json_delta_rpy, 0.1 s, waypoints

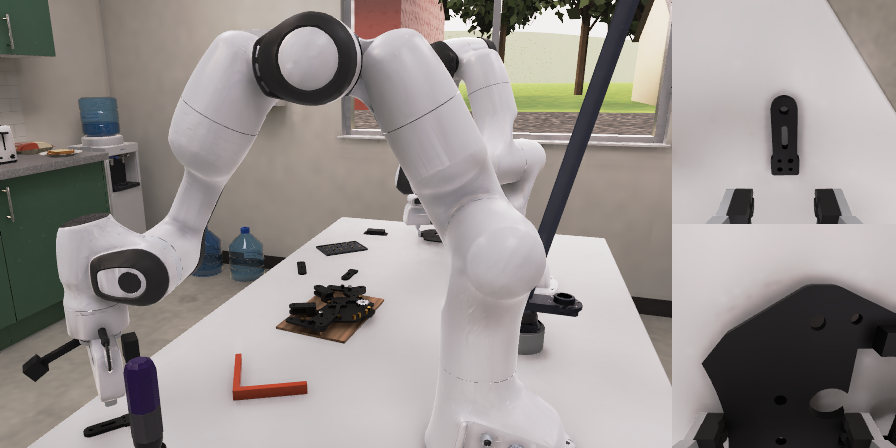R 302 -687 26, 0 0 -100, -91 -42 0, 67. L 618 508 70, 0 0 -100, 76 -65 0, 36. Camera 18 1080 545, 33 -91 -26, -94 -34 -1

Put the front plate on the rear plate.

{"right": {"position": {"x": 0.7, "y": -0.1, "z": 18.0}, "rotation": {"roll": 0.1, "pitch": 0.0, "yaw": 0.0}, "grip": 0.77}, "left": {"position": {"x": 0.1, "y": 0.0, "z": 0.0}}}
